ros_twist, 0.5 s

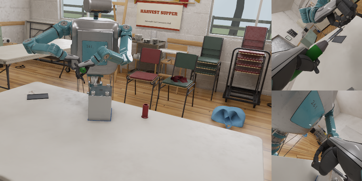R 346 -106 992, -10 33 -94, -39 86 34, 0, tips 18 39 106, 20 51 108, 7 43 68. L 536 -57 985, 6 -19 -98, -4 98 -19, 0, tips 18 -62 117, 21 -68 124, 5 -38 120. Base. Camera 2086 132 1459, -94 10 -33, 9 99 7

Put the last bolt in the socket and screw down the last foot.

right_twist: {linear: {x: 0.017, y: -0.167, z: 0.006}, angular: {x: 0.00, y: 0.00, z: 0.00}}
right_gripper: {position: 0.003}
right_thumb: {thumb_x: 0.000, thumb_y: -0.009, thumb_z: 0.000}
right_index: {index_x: -0.002, index_y: 0.017, index_z: 0.000}
right_middle: {middle_x: 0.000, middle_y: 0.000, middle_z: 0.010}
left_twist: {linear: {x: 0.041, y: 0.041, z: 0.161}, angular: {x: 0.07, y: -0.47, z: -0.06}}
left_gripper: {position: 0.000}
left_thumb: {thumb_x: 0.000, thumb_y: 0.000, thumb_z: 0.000}
left_index: {index_x: 0.000, index_y: 0.000, index_z: 0.000}
left_middle: {middle_x: 0.000, middle_y: 0.000, middle_z: 0.000}
cmd_vel: {linear: {x: 0.000, y: 0.000}, angular: {z: 0.000}}
